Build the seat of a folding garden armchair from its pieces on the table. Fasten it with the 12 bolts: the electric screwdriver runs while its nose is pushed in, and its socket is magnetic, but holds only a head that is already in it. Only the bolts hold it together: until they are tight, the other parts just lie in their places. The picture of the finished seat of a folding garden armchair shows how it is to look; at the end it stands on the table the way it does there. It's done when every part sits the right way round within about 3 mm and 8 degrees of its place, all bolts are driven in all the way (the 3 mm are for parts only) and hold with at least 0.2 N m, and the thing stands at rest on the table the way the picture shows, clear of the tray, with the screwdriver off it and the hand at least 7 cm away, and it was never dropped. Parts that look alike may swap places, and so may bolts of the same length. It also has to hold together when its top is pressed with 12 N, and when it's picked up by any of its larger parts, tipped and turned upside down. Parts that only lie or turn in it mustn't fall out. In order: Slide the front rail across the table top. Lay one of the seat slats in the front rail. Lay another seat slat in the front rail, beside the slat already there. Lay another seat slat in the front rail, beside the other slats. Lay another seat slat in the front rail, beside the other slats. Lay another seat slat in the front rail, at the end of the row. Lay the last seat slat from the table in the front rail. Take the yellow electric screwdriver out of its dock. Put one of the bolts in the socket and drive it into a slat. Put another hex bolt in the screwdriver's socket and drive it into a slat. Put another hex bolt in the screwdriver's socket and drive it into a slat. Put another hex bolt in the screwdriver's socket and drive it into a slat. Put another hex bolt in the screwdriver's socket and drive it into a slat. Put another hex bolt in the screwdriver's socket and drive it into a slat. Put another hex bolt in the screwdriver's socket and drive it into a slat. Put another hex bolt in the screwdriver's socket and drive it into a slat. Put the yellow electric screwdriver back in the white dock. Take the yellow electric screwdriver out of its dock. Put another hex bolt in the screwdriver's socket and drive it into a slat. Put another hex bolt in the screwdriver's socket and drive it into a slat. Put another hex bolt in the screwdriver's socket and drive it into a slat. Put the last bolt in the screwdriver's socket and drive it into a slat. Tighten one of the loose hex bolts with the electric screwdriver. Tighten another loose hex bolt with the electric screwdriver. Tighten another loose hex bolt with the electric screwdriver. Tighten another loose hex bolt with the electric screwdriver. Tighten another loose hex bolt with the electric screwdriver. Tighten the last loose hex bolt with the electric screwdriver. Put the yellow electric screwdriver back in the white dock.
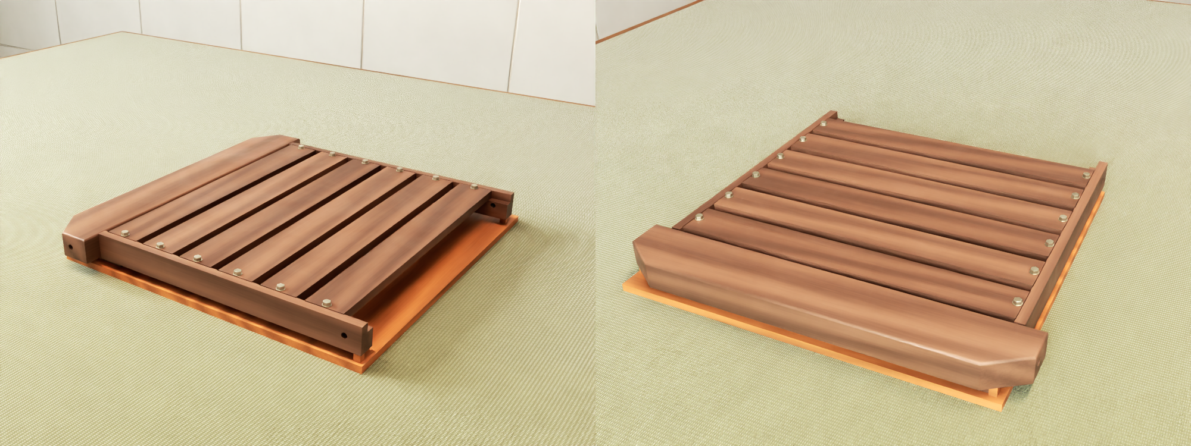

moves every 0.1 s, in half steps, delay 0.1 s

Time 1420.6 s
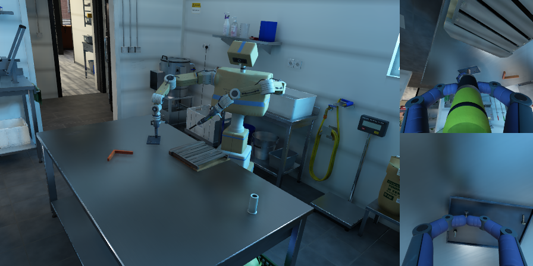C522 R433719771501600500517500401000t500493630i500506630e453620813 L518669735436574522469502405023t500522630i500482629e616597718

R504484502
hold
R503494501
hold
hold
hold
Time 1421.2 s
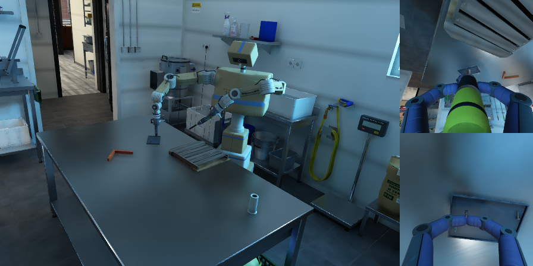C522 R433716771501600500517500401000t500493630i500506630e453618813 L518669735436574522469502405023t500522630i500482629e616597718

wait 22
R509488499499502498500
R519470493497506492500
R530454488496512483500i500495497
R541446483495516477500
R554446477494518473500
R566458473496518472500
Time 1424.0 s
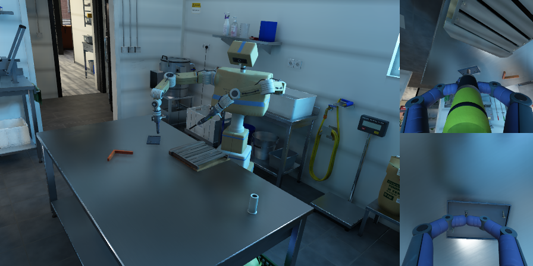C522 R438709768511599496509495401000t500493630i500506630e452615814 L518669735436574522469502405023t500522630i500482629e616597718

R571472469497518473500
R574484467497518473500
R574488467497516473500
R574490467499516472500
R576490466499516472500 L501496502496502500500
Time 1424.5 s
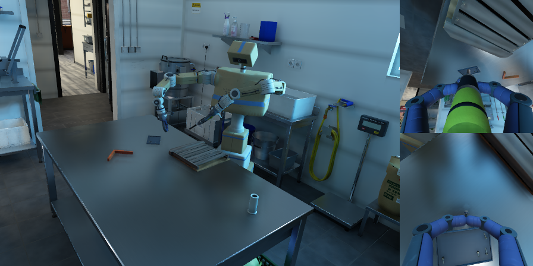C522 R454703760531595490493492401000t500493630i500506630e453616813 L518669735436574522469502405023t500522630i500482629e616597718

R573490465499516472500 L497500502490508504500
R572490468501516471500e509514480 L493502504486514504500
R571488467502514473500 L492504505480516506500
R569488468500512474500 L487504506477518508500
R558490472500512478500 L485510507477520508500
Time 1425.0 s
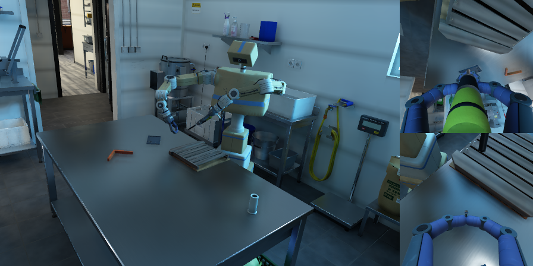C522 R475700749553583484476497403000t500493630i500506630e454620809 L516670736436574521461492408023t500522630i500482629e614597720

R540492481500508486500 L484510508480518506500
R522494493500504493500t500503499 L484512508488510503500
L487510509492506503500
R502496503
L502498503
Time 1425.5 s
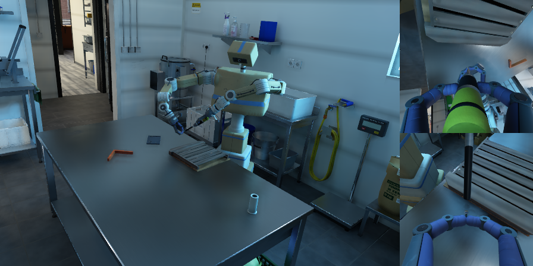C522 R483699745561577481470500405000t500493630i500506631e455623808 L511674737435574518450477416023t500522630i500482629e609598723

L504496500
hold
hold
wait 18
L499500503
L497506502
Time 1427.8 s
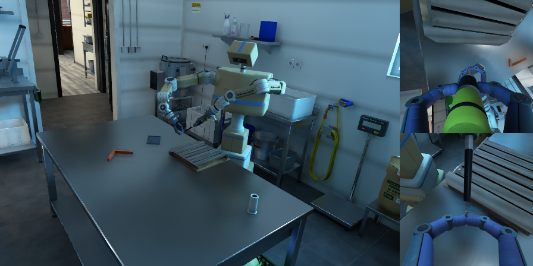C522 R483699745561577481470500405000t500493630i500506631e455623808 L510674737435574518450477416023t500522630i500482629e609599723

L497508502
L498506504
L498506504
L498504504
L499502503
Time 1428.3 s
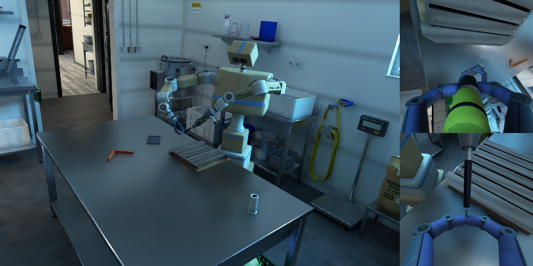C522 R483699745561577481470500405000t500493630i500506631e455623808 L509677738435574518450477416023t500522630i500482629e607601724

Li500528479
hold
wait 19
L502496503
hold
L501496502
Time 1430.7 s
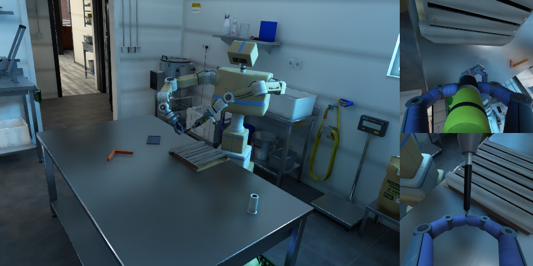C522 R483699745561577481470500405000t500493630i500506631e455623808 L508677738435574518450477416023t500522630i500482629e606602725

L501498502
L501498502
hold
hold
L502496503
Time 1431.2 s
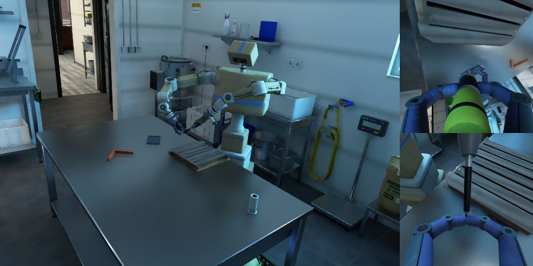C522 R483699745561577481470500405000t500493630i500506631e455623808 L508678738435574518450477416023t500522630i500482629e606602725

hold
L503496501
hold
L504498500
L504498502
L503496505
R504494502 L502494503
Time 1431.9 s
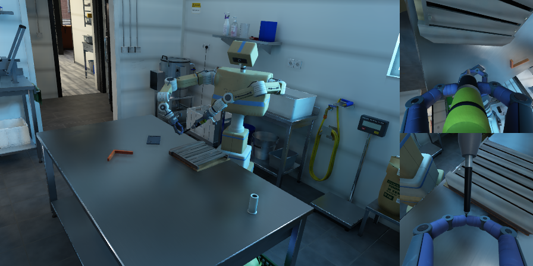C522 R483699745561577481470500405000t500493630i500506631e455623808 L508678738435574518450477416023t500522630i500482629e606602725

L501494502
L503496501
L504498500
L506498501
hold
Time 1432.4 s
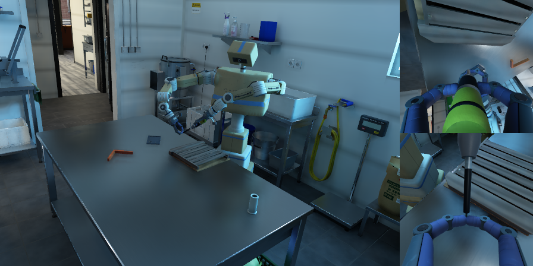C522 R483699745561577481470500405000t500493630i500506631e455623808 L507678738435574518450477417023t500522630i500482629e605602725

Ri500495496
L504494502502498499500
L504494502508494497500
L503496501510490496500
L503498501496502500500
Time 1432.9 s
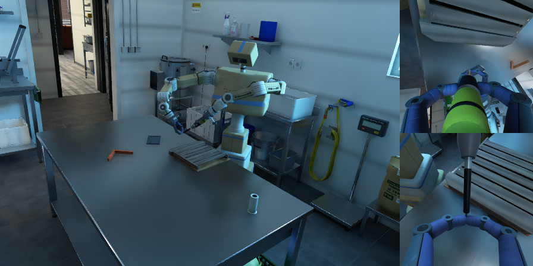C522 R483699745561577481470500405000t500493630i500506631e455623808 L507678738435574519452480414023t500522630i500482629e606603725

L504496502480518506500
L504496502490510504500
L504496502508494497500
hold
L501496502502498499500
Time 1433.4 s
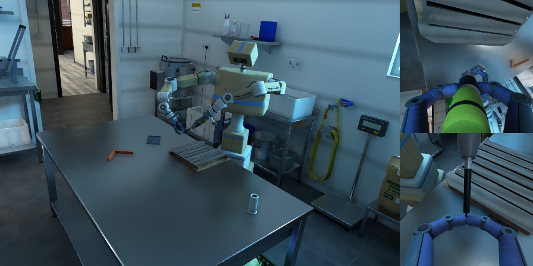C522 R483699745561577481470500405000t500493630i500507631e455623808 L507678738435574518451478416023t500522630i500482629e605603725

L502496503497502502500
hold
hold
hold
L503496501
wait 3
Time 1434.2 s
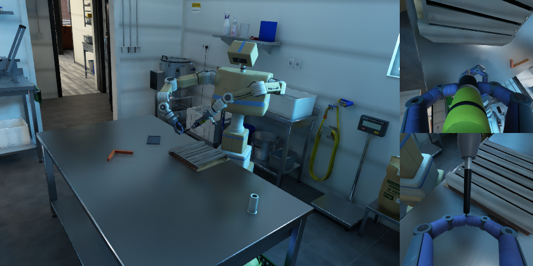C522 R483699745561577481470500405000t500493630i500507631e455623808 L507678738435574518450477416023t500522630i500482629e605603725

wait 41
Lt500481489
hold
hold
R504498502t500501499i500496497
Ri500499500
Rt500499500i500501500
Rt500496500i500504500
Rt500494500i500506500
Rt500494500i500507500
Rt500496500
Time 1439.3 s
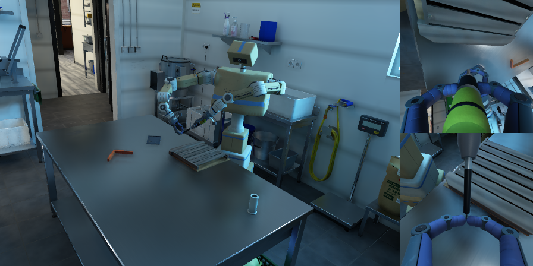C522 R483699745561577481470500405003t500490630i500509631e455623808 L507678738435574518450477416023t500522630i500482629e605603725

hold
Ri500501500
hold
Rt500499500i500501500
hold
R501494502498498501500t500499500 L507492500
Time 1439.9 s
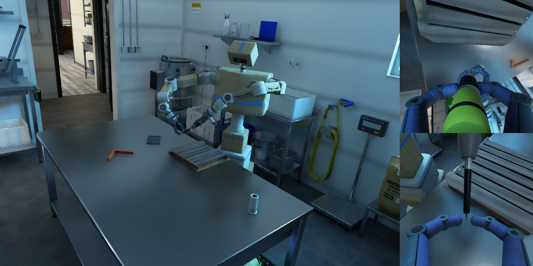C522 R483699745561577481470500405012t500485630i500514631e455623808 L507678738435574518450477416023t500522630i500482629e605603725

R489482505493490504500 L523482495
R474472507487480509500 L542472488499500498500
R468476506473462517500 L562472475497502495500e540464477
R469486503464444525500i500499500 L576478463496504490500
R472496504461436527500 L587488454495504489500
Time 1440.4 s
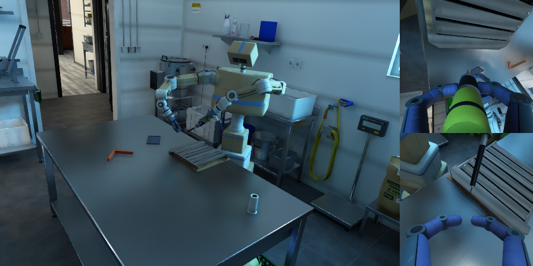C522 R477695746558580482491484402014t500485630i500515631e455619808 L517674734437576517449477417023t500522630i500482629e611598721

R472498501462436526500t500501500i500499499 L593490448494504487500
R473498503465434527500i500499500 L594492447493506485500e551464484
R473496503465432527500 L595492444492506484500
R473498503467430526500 L596492442492506484500
R472502501468430525500i500499500 L596492442493506485500
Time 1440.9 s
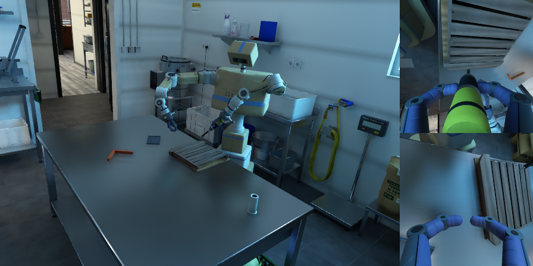C522 R469696746547587486552459425012t500486630i500514631e456613804 L540673720447583515443478421023t500522630i500482629e627588715

R472500501468430525500e509474480 L598492442493504485500
R473498503471428525500 L599494444494504483500e552486493
R473496503473426524500t500501500 L597490443494506483500
R473500503476426525500 L595494444495506484500e546502494
R472496501476426522500 L594490443493506485500
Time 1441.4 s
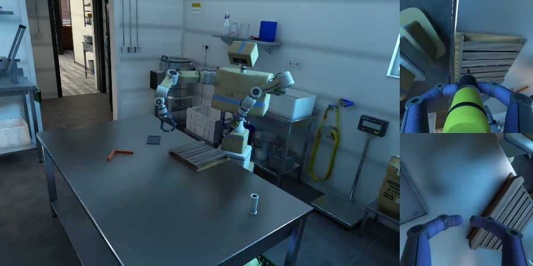C522 R461696746536593490592463485010t500486630i500513630e457608801 L564672705459590512437481425023t500522630i500482629e641583713

R473500503479424523500i500499500 L599498444492506484500e542504495
R474500500482424521500e513502475 L598496445492506484500e539510494
R472500501483424522500 L598494445495506484500
R473502503485422521500t500501500e510506479 L598494445495506484500e528504499
R473500503487424520500e510506482 L595492444495506484500
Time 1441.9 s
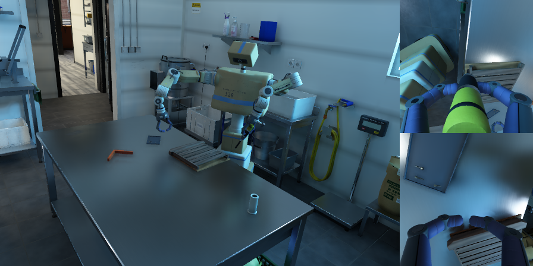C522 R453697746524597493586481547009t500487630i500512630e459606798 L587671691470595509432485429023t500522630i500482629e654583712

R474500504490424518500e510510479 L595492444495504484500e517510496
R472500504491420520500i500499500 L596490442494506483500e511514495
R473500503493420519500e513504480 L597494443494506483500
R473500503495422518500 L597494443495506484500e498512497
R473500506498420515500e512510481 L597494443495506484500
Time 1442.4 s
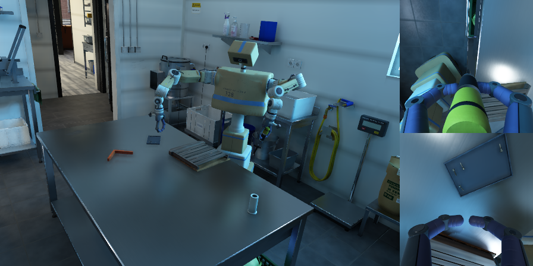C522 R444698747510599497530500595007t500487630i500511630e460606795 L613670674485599505426492433023t500522630i500482629e660584712

R474502504500424514500i500499500 L595498449495506484500
R478498502500438512500t500501500e512506481 L591494449495506484500
R485498502501456509500 L583496455495504484500
R492498503502476506500 L566496465494504487500
L544494479e482516490
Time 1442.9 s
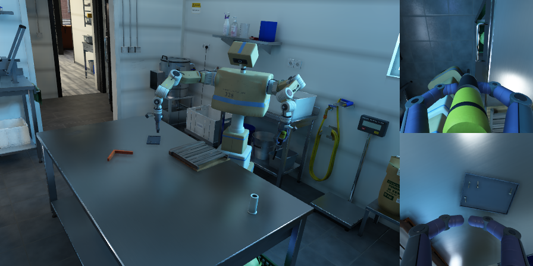C522 R438699747500600500476500597006t500488630i500511630e462607792 L636670660498600502422499437023t500522630i500482629e658586711

Re503510493 L523494492498500497500
R503498505498500501500 Le485510495
hold
L498492504499500498500
R502498503
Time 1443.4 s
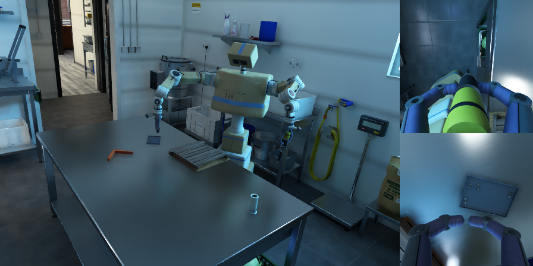C522 R438699747499600500474500597006t500488630i500510630e461607793 L641670658500600501422500438023t500522630i500482629e657588711

hold
hold
hold
hold
hold
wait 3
